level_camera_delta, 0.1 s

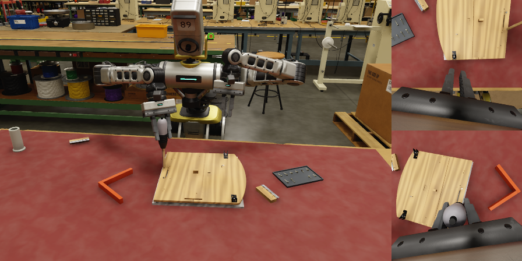R -109 476 982, 16 91 -39, -92 0 -38, 33. L 119 445 1116, -6 98 -20, -95 0 30, 14. Base. Camera 628, 0 42 91, 100 0 0

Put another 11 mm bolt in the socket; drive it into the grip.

R500508500500500500490 L500500500 B500500500
